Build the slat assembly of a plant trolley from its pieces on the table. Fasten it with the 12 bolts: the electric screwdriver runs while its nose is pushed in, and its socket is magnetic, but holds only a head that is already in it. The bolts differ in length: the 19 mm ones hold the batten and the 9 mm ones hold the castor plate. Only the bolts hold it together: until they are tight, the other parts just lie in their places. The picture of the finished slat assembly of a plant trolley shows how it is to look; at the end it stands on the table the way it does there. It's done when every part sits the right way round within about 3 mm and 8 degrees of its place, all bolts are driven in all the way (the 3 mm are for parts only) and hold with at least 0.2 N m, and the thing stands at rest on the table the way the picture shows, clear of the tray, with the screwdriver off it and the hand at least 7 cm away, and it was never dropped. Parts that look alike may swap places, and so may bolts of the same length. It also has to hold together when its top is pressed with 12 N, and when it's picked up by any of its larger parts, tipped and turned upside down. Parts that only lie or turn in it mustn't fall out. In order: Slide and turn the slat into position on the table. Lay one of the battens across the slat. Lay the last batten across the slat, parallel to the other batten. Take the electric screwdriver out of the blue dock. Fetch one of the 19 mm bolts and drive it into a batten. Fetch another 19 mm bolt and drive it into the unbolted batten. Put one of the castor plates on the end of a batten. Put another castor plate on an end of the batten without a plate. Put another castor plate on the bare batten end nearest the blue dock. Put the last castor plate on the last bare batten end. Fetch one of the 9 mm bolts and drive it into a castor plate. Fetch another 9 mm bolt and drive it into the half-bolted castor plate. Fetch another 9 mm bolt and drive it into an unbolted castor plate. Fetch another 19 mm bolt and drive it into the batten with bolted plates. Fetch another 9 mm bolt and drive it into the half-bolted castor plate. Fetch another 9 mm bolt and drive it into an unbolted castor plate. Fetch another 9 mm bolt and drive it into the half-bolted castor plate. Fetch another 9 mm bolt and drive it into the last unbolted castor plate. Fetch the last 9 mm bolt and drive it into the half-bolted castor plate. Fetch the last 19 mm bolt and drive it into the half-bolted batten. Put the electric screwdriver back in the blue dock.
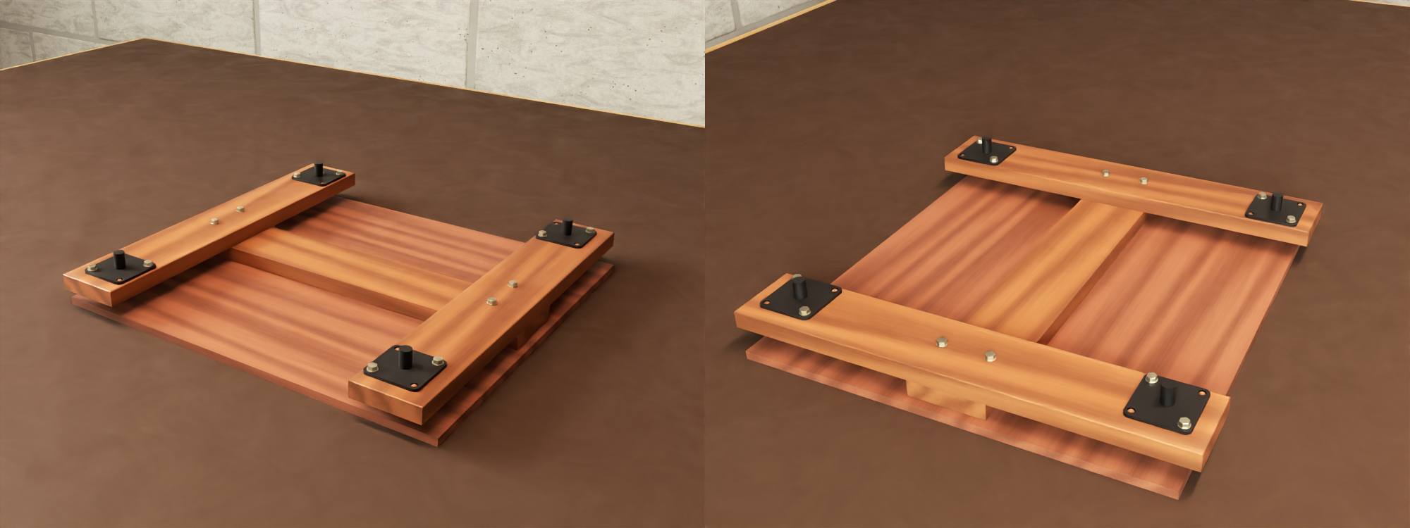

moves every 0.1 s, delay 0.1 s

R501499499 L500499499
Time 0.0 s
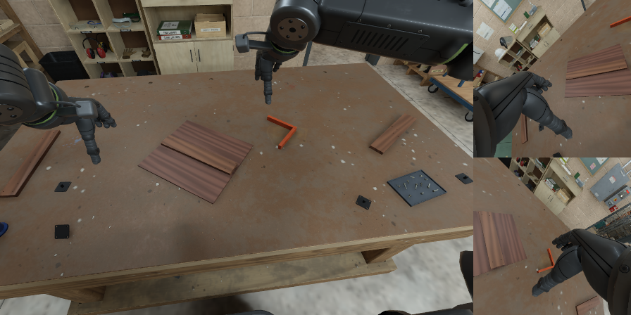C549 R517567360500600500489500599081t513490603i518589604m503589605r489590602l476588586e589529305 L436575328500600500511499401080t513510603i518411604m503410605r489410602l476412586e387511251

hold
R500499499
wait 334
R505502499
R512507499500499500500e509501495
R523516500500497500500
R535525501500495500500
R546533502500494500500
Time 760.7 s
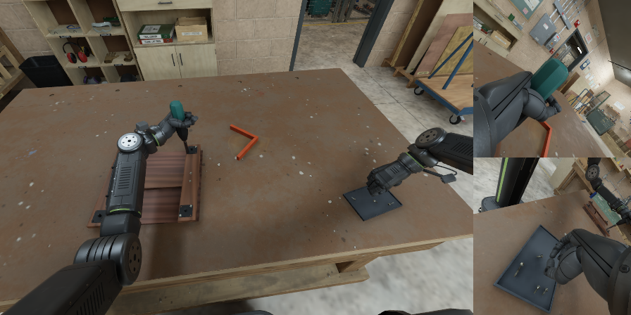C549 R609645336500600500404500473000t515532590i516546592m505536562r492534555l482533551e615565284 L471605383599502511511508401000t512463597i518478594m506467564r492468564l481469562e440611281

R498498494500524500500t500503500
R498498494500525500500t500500499 Li504518483
R498498494500525501500t500503498i500496498m500500499r500500499l500500499
R498500494500525501500t501505497i501493496m500500497r500500497l500500498
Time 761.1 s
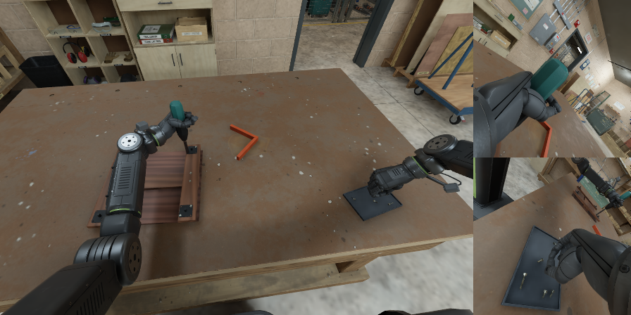C549 R608645335500600500400500497000t514534591i516544592m505536562r492534555l482533551e619563277 L471605383599501511511508401000t512463597i518478594m506467564r492468564l481469562e440611281

R498502494501525500500t501507496i501493495l501500498 Li505519481
R497504494500525500500m500500497l501500498
R497505494500524500500m500500497r500500498l501500498
R497505494500523500500t501506497r500500498l500500498
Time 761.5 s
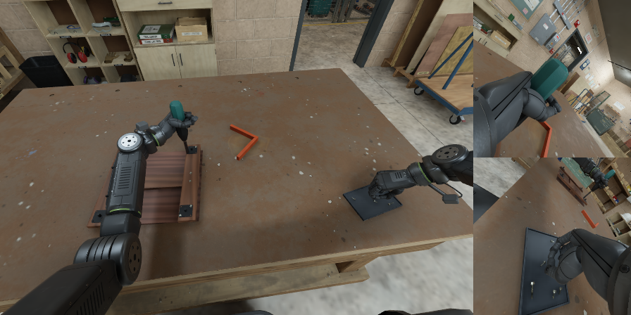C549 R608646333500600500403500524000t514534590i518542591m505536559r492534553l483533548e623561270 L471605383599501511511508401000t512463597i518477595m506467564r492468564l481469562e440611281

R497505495501522500500i498495497m500500497r500500498l500500498 Li504518482
R498505496501518500500r500500498l500500498
R498507497500513500500m500500497r500500498l500500498 Li504518483
R498510498500508500500r500500498
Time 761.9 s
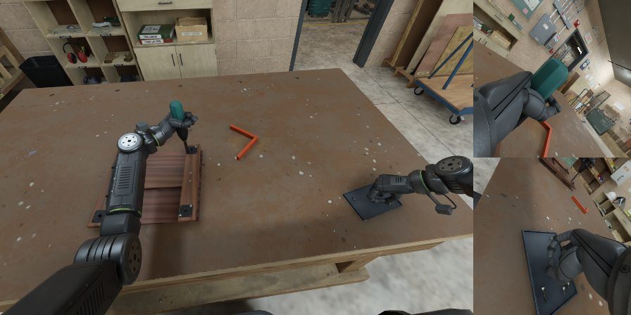C549 R607647332500600500411500547000t515534590i520541591m505536556r492534550l483533546e625560264 L471605383599501511511508401000t512463597i518478594m506467564r492468564l481469562e440611281

R498511500m500500498r499501498l500501498
R500509504m500501499 Li505519481
R503505507m500501499
R505501509m500501499r500501499l500501499
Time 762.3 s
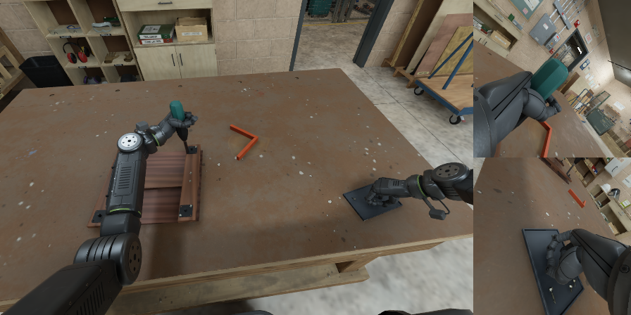C549 R607651332500600500415500553000t514534590i520541591m505537554r492535548l482534544e624561264 L471605383599501511511508401000t512463597i518477595m506467564r492468564l481469562e440611281

R505499509
R504496508r500501499 Li504518482
R504492506500499500500
R503489504500497500500l500501500 Li504518483
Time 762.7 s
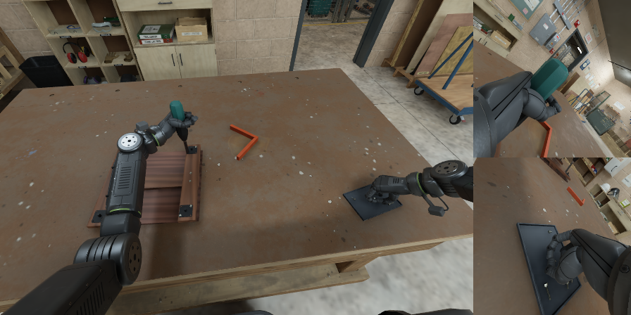C549 R609651335500600500415500553000t514534590i520541591m505538553r492536547l482535543e624562267 L471605383599502511511508401000t512463597i518478594m506467564r492468564l481469562e440611281

R502489503500494500500e499496505
R502491503500489500500
R502493504500484500500 Li505519481
R504494505500480500500
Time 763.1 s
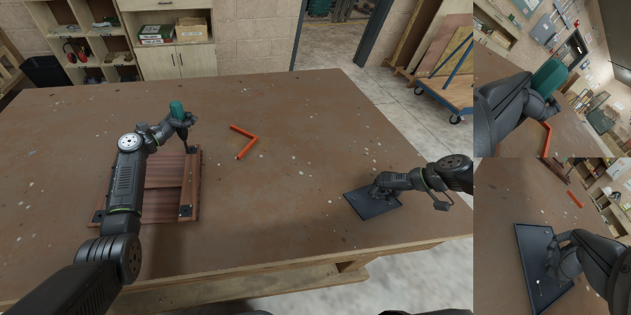C549 R610648336499600500412499548000t514534590i520541591m505538553r491536547l482535543e623561268 L471605383599502511511508401000t512463597i518477595m506467564r492468564l481469562e440611281

R504494505500478500500i497496497
R504494505500478500500t501502499i497499499m500500503r500500501l501499502
R503495504500480500500t500496500i496506500m500500505r500499503 Li504518482
R503496503500484499500t501493501i498509501m500498507r500498507l501497505
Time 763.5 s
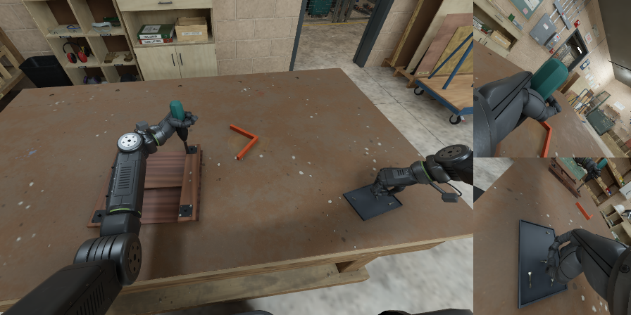C549 R611646337499600500404499527000t514534590i518542591m505538553r491536547l482535543e621562274 L471605383599502511511508401000t512463597i518478594m506467564r492468564l481469562e440611281

R501497502500489499500m500499507l501498505 Li504518483
R500498501500493499500i499505501m500500505l500499504
Ri499502500l500500502
Rr500500502l500500501 Li505519481
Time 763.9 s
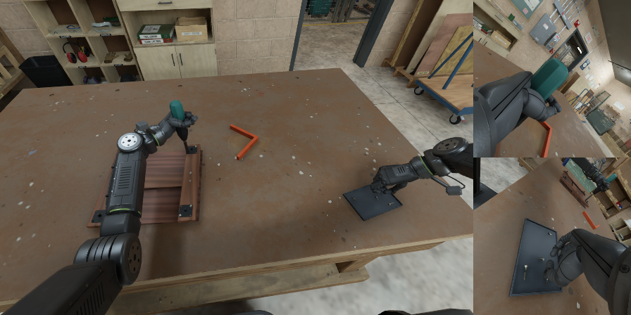C549 R612645338500600500401500513003t515528591i516550592m505536561r492534554l483533549e619563277 L471605383599502511511508401000t512463597i518477595m506467564r492468564l481469562e440611281

R499500500l500500501
hold
hold
Li504518482
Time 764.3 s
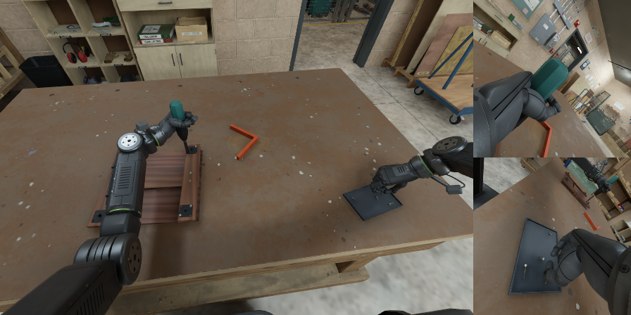C549 R612645338500600500401500511004t515527591i515551592m505537562r492534556l482533550e619563278 L471605383599502511511508401000t512463597i518478594m506467564r492468564l481469562e440611281

hold
Li504518483
hold
hold
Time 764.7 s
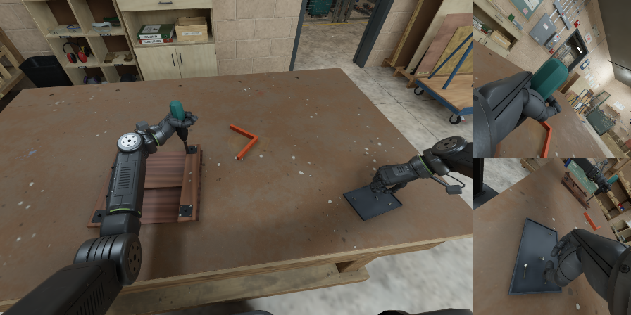C549 R612645338500600500401500511004t515527591i515551592m505537562r492534556l482533550e619563278 L471605383599502511511508401000t512463597i518478594m506467564r492468564l481469562e440611281

Li505519481
hold
hold
R499500499
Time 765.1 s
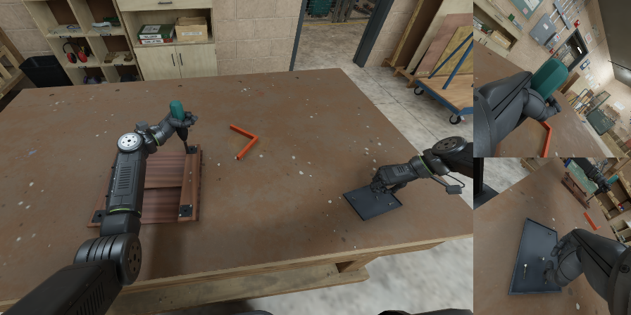C549 R612645338500600500401500511004t515527591i515551592m505537562r492534556l482533550e619563278 L471605383599502511511508401000t512463597i518477595m506467564r492468564l481469562e440611281

R498503497500497500500 Li504518482
R498506494500494500500
R497509493500491500500 Li504518483
R496511493500491500500
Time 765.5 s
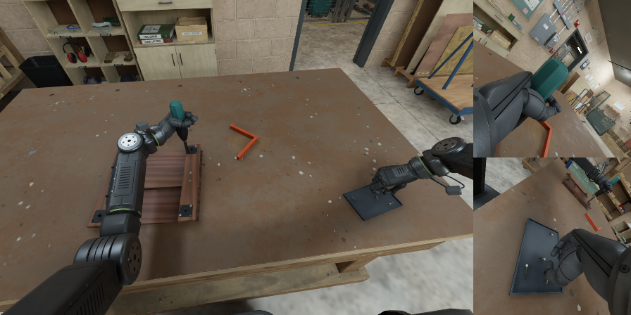C549 R612646337500600500400500509004t515527591i515551592m505537562r492534556l482533550e618564278 L471605383599502511511508401000t512463597i518478594m506467564r492468564l481469562e440611281

R496512494500493500500
R497512496 Li505519481
R498509498
hold
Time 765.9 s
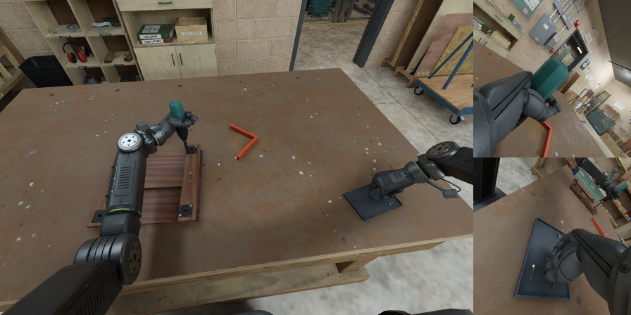C549 R611650336499600500400499501004t515527591i515551592m505537562r492534556l482533550e617566279 L471605383599502511511508401000t512463597i518477595m506467564r492468564l481469562e440611281

hold
R500500500 Li504518482
hold
Ri500501500 Li504518483
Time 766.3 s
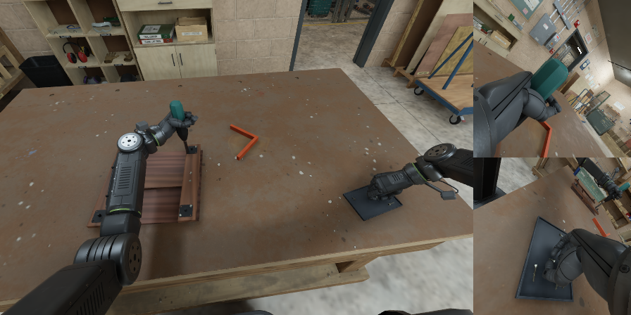C549 R611651336499600500400499500004t515527591i515551591m505537562r492534556l482533550e617567280 L471605383599501511511508401000t512463597i518478594m506467564r492468564l481469562e440611281

R499500500
hold
Li505519481
hold
